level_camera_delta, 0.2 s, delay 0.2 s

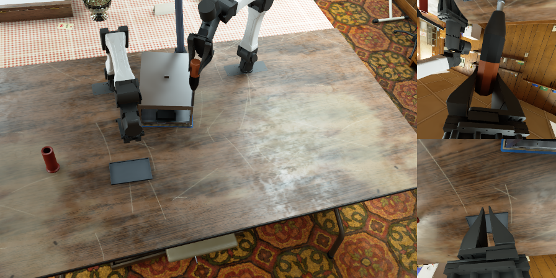R -185 1227 998, -1 100 0, 96 1 29, 11. L 43 1005 1114, -30 35 -89, 95 0 -32, 34. Camera 2071, 7 78 63, 100 -9 0

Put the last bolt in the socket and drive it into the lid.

R500500500 L500500500500500500490
